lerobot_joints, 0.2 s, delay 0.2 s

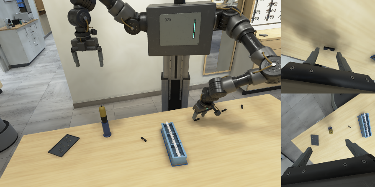R joints -15 138 8 125 -51 29 146, 388 -437 441, 0 0 -100, 1 100 0, 110. L joints 64 24 -117 114 -54 -19 22, 252 128 36, -29 -17 -94, 49 -87 0, 57. Torso joints 841. Base. Camera 1174 -75 744, -85 -13 -51, -12 99 -7
{"right_j1.pos": -15.4, "right_j2.pos": 137.8, "right_j3.pos": 8.1, "right_j4.pos": 125.3, "right_j5.pos": -50.5, "right_j6.pos": 29.0, "right_j7.pos": 146.5, "right_grip.pos": 100, "left_j1.pos": 63.6, "left_j2.pos": 23.8, "left_j3.pos": -116.8, "left_j4.pos": 113.6, "left_j5.pos": -54.4, "left_j6.pos": -18.8, "left_j7.pos": 22.2, "left_grip.pos": 51, "t1.pos": 840.5, "forward.pos": 0.0, "left.pos": 0.0, "turn_left.pos": 0.0}

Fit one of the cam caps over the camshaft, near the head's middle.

{"right_j1.pos": -15.5, "right_j2.pos": 137.8, "right_j3.pos": 8.1, "right_j4.pos": 125.3, "right_j5.pos": -50.5, "right_j6.pos": 28.9, "right_j7.pos": 146.5, "right_grip.pos": 100, "left_j1.pos": 63.4, "left_j2.pos": 23.7, "left_j3.pos": -117.3, "left_j4.pos": 113.1, "left_j5.pos": -53.9, "left_j6.pos": -18.9, "left_j7.pos": 21.7, "left_grip.pos": 49, "t1.pos": 841.0, "forward.pos": 0.0, "left.pos": 0.0, "turn_left.pos": 0.0}
